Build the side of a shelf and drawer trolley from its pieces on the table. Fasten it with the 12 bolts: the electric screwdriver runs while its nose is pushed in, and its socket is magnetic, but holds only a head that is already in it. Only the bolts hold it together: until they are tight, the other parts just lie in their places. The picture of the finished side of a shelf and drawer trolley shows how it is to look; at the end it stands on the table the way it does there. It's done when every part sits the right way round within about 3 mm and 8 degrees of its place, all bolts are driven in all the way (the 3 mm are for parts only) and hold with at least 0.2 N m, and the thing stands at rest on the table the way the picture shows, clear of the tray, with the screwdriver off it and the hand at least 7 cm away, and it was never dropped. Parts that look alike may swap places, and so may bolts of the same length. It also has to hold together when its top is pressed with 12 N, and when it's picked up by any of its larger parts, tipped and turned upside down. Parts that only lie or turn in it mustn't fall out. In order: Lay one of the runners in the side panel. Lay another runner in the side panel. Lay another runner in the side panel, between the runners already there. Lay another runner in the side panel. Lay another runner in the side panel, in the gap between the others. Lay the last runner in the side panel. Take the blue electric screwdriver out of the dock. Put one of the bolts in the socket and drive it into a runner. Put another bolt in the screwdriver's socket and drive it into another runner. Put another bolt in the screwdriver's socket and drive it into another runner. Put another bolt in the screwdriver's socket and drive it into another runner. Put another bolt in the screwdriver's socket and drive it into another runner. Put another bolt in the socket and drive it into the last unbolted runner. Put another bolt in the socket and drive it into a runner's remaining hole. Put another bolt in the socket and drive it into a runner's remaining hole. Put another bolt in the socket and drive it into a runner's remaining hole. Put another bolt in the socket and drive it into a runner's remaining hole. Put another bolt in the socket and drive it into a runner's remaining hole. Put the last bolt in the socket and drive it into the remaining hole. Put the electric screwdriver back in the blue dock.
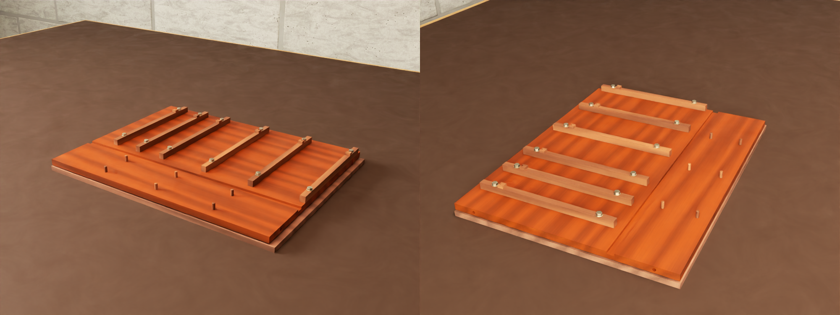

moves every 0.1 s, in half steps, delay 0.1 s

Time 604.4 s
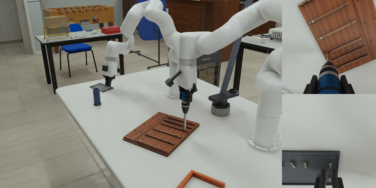C523 R440662688483597481575500433010e516540647 L548623533500600500452500588037e648531508

L500502500
L500502500
L500498500
hold
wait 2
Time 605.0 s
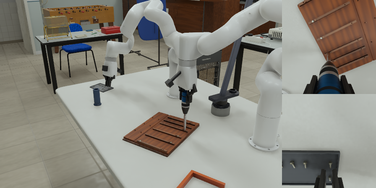C523 R440662688483597481575500433010e516540647 L548624533500600500452500588037e647531508

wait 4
L502500499
L503502500
L504504499
L504506499
L504510499
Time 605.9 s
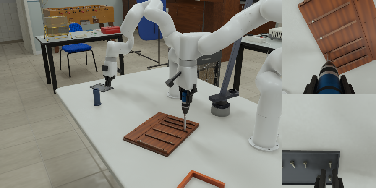C523 R440662688483597481575500433010e516540647 L548624533499600500452499588037e648531508

L504512499
L504512499
hold
L504510499
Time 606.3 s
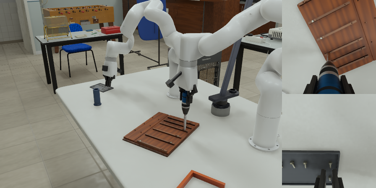C523 R440662688483597481575500433010e516540647 L548624533499600500452499588037e648531508

hold
hold
L504510499
hold
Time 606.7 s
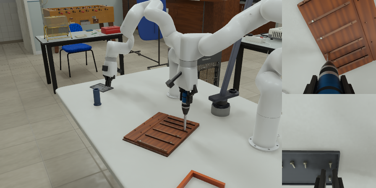C523 R440662688483597481575500433010e516540647 L549624533499600500452499588037e648531508

hold
L504510499
hold
L504510499
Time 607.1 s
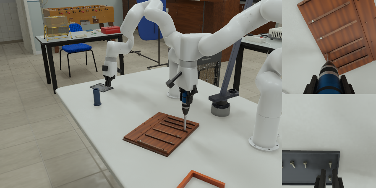C523 R440662688483597481575500433010e516540647 L549625533499600500452499588037e648531508

hold
hold
hold
hold
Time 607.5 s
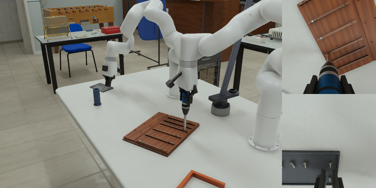C523 R440662688483597481575500433010e516540647 L549625533499600500452499588037e648531508

Le500500521
hold
hold
L504510499
